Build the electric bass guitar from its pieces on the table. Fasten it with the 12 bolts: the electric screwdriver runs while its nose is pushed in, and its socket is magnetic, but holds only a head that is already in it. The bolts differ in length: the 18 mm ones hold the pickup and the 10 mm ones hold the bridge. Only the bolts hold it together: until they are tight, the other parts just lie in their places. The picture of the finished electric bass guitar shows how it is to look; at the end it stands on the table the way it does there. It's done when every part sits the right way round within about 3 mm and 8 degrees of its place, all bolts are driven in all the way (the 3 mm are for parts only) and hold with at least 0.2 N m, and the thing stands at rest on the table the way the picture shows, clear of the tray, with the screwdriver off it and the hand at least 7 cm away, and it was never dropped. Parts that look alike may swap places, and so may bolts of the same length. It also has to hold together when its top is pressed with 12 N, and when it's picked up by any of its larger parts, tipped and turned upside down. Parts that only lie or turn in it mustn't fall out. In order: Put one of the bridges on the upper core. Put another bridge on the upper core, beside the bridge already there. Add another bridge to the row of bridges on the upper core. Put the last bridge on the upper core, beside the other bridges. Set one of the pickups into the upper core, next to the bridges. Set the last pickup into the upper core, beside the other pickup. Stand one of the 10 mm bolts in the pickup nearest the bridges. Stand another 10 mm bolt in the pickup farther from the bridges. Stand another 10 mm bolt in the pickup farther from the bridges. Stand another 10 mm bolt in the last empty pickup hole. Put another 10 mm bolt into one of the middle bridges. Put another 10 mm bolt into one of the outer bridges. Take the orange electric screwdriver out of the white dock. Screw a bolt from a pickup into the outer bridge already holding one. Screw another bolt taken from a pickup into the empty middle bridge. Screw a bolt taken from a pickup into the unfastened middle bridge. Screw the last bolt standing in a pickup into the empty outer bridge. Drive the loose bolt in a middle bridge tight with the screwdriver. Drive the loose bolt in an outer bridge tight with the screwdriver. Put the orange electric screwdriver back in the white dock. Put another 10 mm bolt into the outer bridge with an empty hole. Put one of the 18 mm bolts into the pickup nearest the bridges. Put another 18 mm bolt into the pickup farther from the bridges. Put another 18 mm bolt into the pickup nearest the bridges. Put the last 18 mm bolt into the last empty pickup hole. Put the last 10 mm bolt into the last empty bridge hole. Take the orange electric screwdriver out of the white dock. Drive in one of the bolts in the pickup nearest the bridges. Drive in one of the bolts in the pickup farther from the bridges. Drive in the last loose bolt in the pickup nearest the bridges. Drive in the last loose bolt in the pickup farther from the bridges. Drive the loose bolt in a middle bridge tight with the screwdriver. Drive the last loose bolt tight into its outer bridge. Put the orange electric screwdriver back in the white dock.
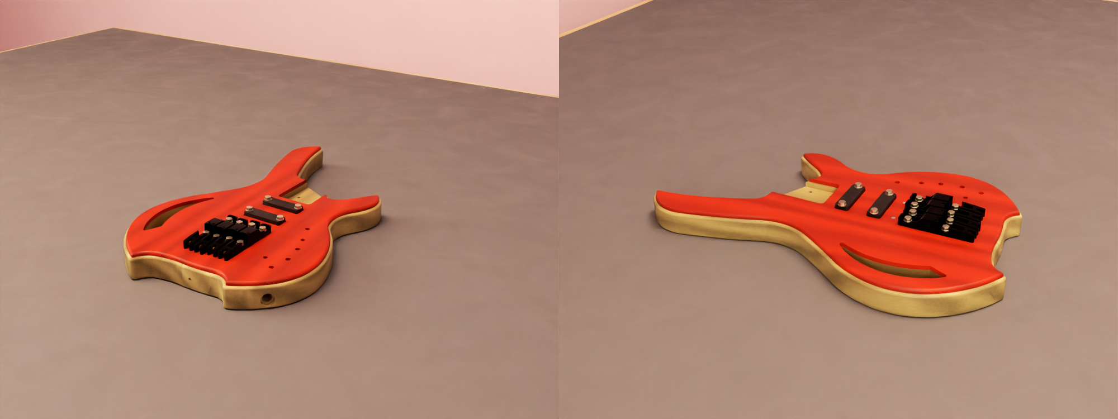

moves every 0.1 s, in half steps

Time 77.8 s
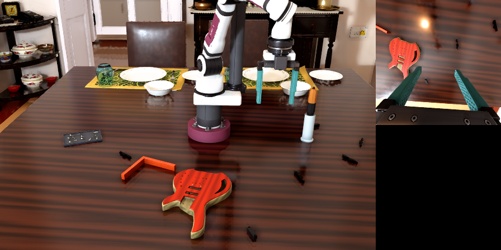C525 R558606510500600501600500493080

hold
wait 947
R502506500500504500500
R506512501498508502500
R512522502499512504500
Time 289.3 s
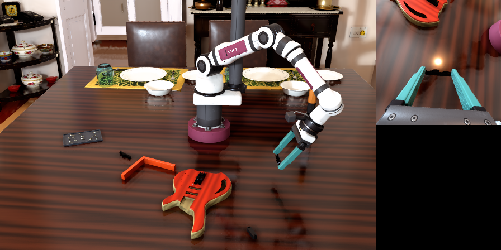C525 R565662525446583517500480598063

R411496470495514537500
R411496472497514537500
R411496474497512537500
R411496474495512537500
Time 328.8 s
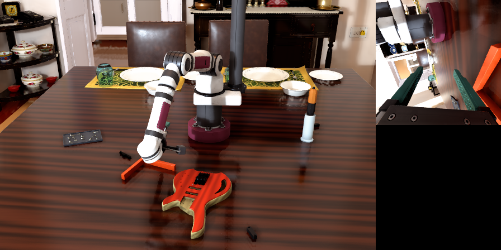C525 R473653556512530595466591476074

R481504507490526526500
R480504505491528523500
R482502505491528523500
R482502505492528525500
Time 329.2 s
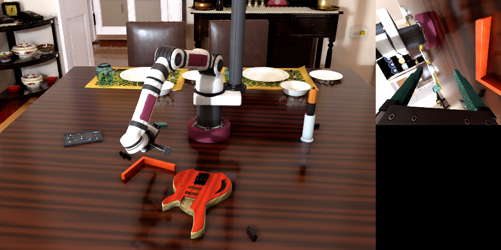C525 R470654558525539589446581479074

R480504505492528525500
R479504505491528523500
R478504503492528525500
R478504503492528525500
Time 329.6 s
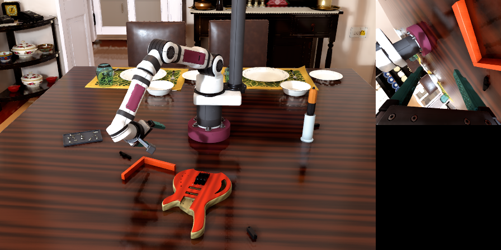C525 R466655559534550580428569488074

R478504501492528525500
R478504503491528523500
R476504503492530525500
R474504502492530525500
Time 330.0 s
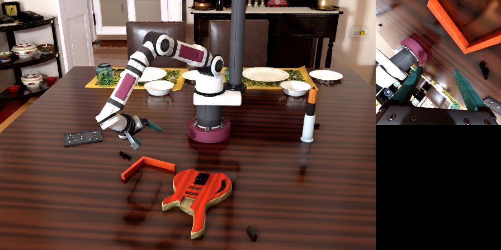C525 R461656559540561568416554501074

R474504502493528525500
R474506502493528525500
R474508502493528525500
R472508502493528525500
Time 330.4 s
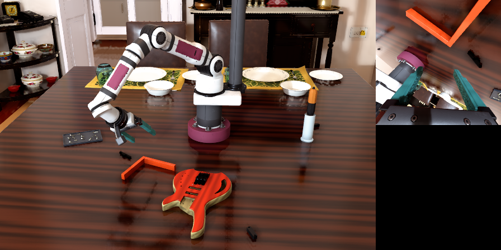C525 R456657560542572556409538518074

R470508502493528525500
R470508502493528525500
R470510502493528525500
R470512502494528527500
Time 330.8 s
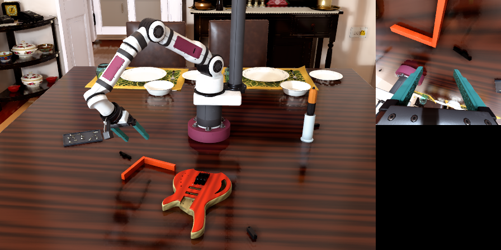C525 R451659560539580546409525534074

R470514502494530527500
R470514500493530525500
R472516500495528523500
R472518500495526521500
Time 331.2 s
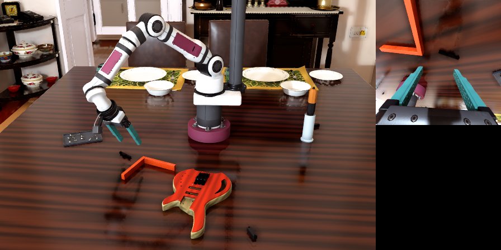C525 R444662560532589534417509554074

R476520499495524519500
R480520499494520517500
R484522500496516515500
R486524500497512510500
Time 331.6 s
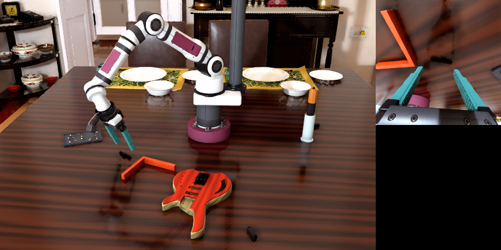C525 R440666560526593527425502566074

R490524499497508507500
R496520501499504504500
R500512500
R500504500
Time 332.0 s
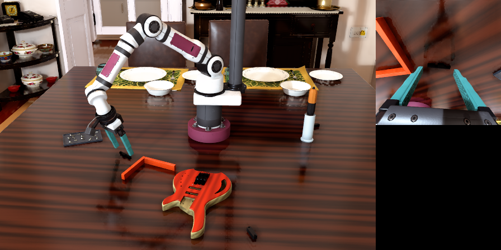C525 R438671560523594524428500569074

hold
hold
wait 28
R500504500
R498508500
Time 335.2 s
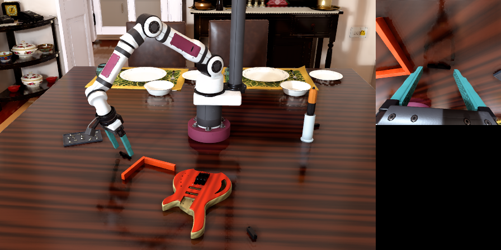C525 R438671560523594524428500569074

R498514500
R498518498
R498520498
R498518498
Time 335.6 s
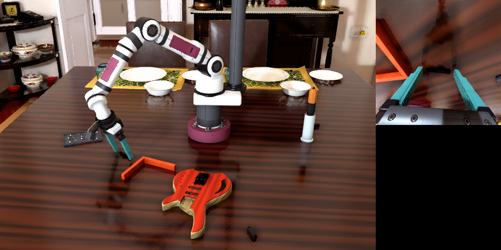C525 R438675560523594525428500569074

R498512500
R500508500500502500483
hold
hold
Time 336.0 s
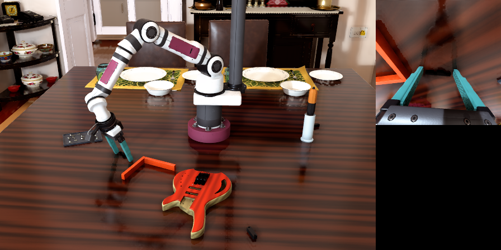C525 R438677560524594524428500570064

hold
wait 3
R500500500500500500490
hold
hold
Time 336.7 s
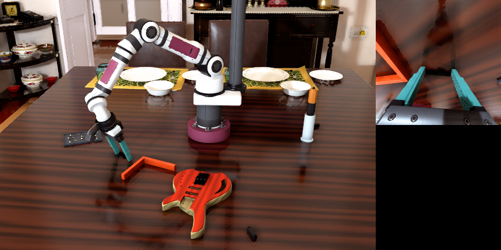C525 R438677560523594524428500570063

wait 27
R500498500
R500490500
R502478498498498500500
R505466493494494499500
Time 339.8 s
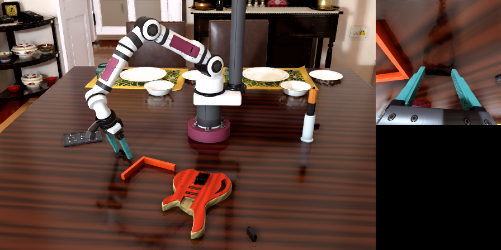C525 R438675560523594524428500570063

R510458486489488495500
R519460479482484490500
R523468475476478489500
R526478472474476488500
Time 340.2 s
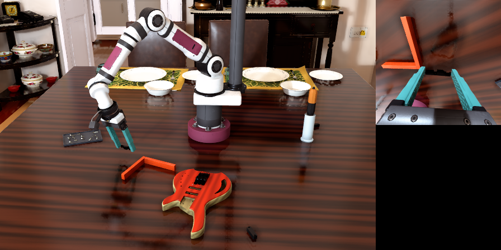C525 R441666555525596514419513558063

R528484472474476488500
R530488471472476488500
R530490471472474488500
R530492471470474488500
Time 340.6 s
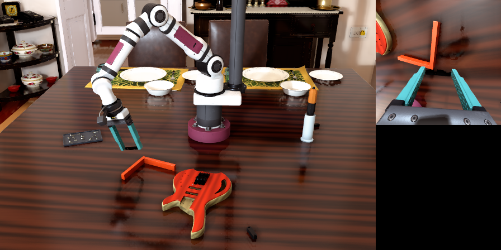C525 R448664549532595500412529538063

R532496471470474488500
R532498471472476488500
R532498471472476488500
R533498473470476488500
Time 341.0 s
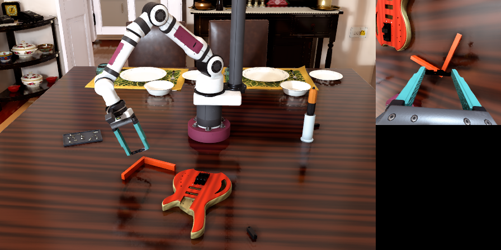C525 R454663544539591489410540517063

R533498473470476488500
R534498471470476488500
R534498471470476490500
R535498473470476490500
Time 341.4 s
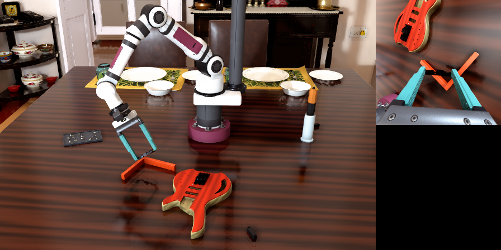C525 R461663537550584477413548488063

R535498475470476490500
R533496475470476490500
R535496475470476490500
R535496475469476492500
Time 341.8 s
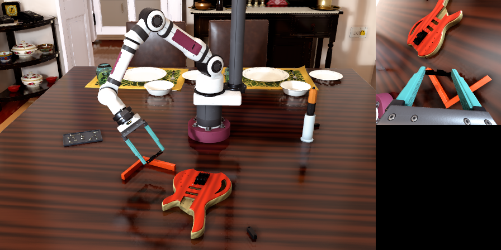C525 R469662531560574470421548463063

R535496477469476492500
R537496477468478490500
R537496477468478490500
R537496477469478492500
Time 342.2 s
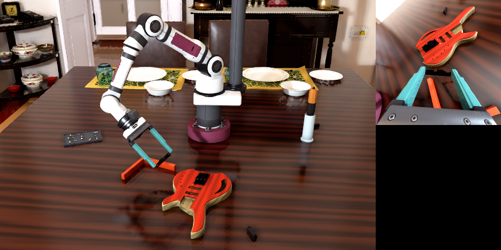C525 R476661526569563465431541440063

R537496479469478492500
R537496479469478492500
R537498479469478492500
R537500479469478492500
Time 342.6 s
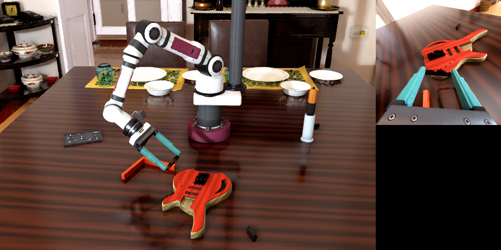C525 R484661521578551464445529422063

R538502481469480492500
R538504482471480494500
R534504483471482494500
R528506486475484495500
